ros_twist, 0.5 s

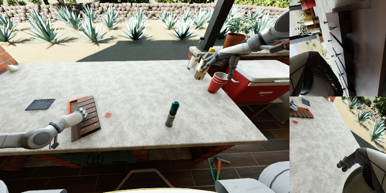R 539 -378 281, 0 0 -100, 64 77 0, 104, tips 9 -10 133, 26 112 135, 7 112 136, -11 43 71. L 506 388 39, 84 31 -45, -35 94 0, 0, tips 19 -44 123, 20 -56 124, 7 -47 76, -11 -44 68. Base. Camera 134 -3 549, 69 -3 -72, -4 -100 0

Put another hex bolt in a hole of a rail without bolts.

right_twist: {linear: {x: 0.000, y: 0.000, z: 0.000}, angular: {x: 0.00, y: 0.00, z: 0.00}}
right_gripper: {position: 0.103}
right_thumb: {thumb_x: 0.000, thumb_y: 0.000, thumb_z: 0.000}
right_index: {index_x: 0.000, index_y: 0.000, index_z: 0.000}
right_middle: {middle_x: 0.000, middle_y: 0.000, middle_z: 0.000}
right_ring: {ring_x: 0.000, ring_y: 0.000, ring_z: 0.000}
left_twist: {linear: {x: -0.001, y: 0.000, z: -0.004}, angular: {x: 0.00, y: 0.00, z: 0.00}}
left_gripper: {position: 0.000}
left_thumb: {thumb_x: 0.000, thumb_y: 0.000, thumb_z: 0.000}
left_index: {index_x: 0.000, index_y: 0.000, index_z: 0.000}
left_middle: {middle_x: 0.000, middle_y: 0.000, middle_z: 0.000}
left_ring: {ring_x: 0.000, ring_y: 0.000, ring_z: 0.000}
cmd_vel: {linear: {x: 0.000, y: 0.000}, angular: {z: 0.000}}
